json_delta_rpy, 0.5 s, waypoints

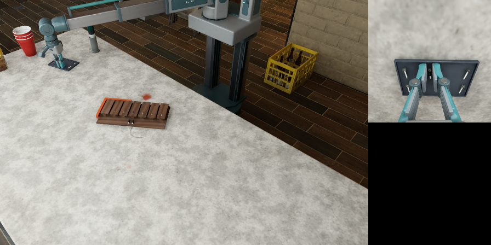R 893 -392 19, -6 -1 -100, 38 -93 -1, 10. Base. Camera 1465 1122 936, -52 -51 -68, -70 72 0

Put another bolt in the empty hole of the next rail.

{"arm": {"position": {"x": 0.0, "y": 0.0, "z": 0.1}, "rotation": {"roll": 0.4, "pitch": -0.6, "yaw": 0.0}, "grip": 0.00}}
